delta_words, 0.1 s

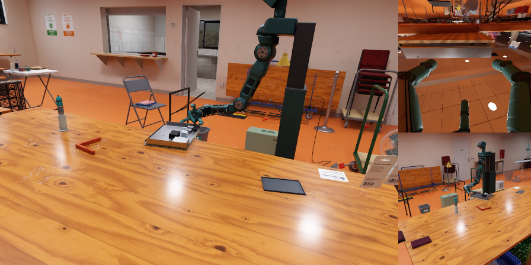R -29 428 1480, -19 -17 -97, 86 -50 -8, 119, tips 0 -68 152, 59 34 153, -59 34 152. Base. Camera 494, 2 34 94, 100 -5 0

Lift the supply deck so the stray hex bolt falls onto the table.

R left 2 down 27 away 1 ccw 1 open 1t500500500i500500500m500500500 B500500500
